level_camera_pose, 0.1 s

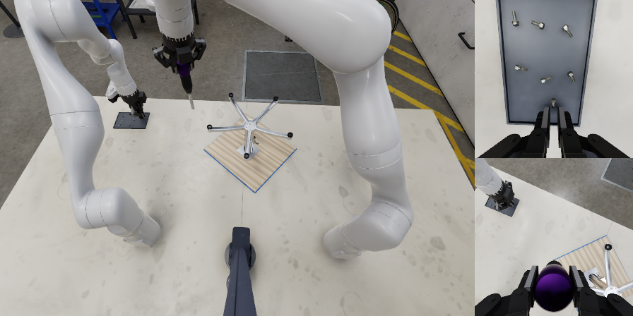R -155 407 546, -14 94 32, 93 1 38, 36. L -441 774 692, 0 100 0, -3 0 100, 9. Camera 1570, 0 86 51, 100 0 0
R461602387486594532593501538036 L390694423500600500497500600009

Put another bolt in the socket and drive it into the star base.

R461602387486594532593501538027 L390695423500600500501500600009
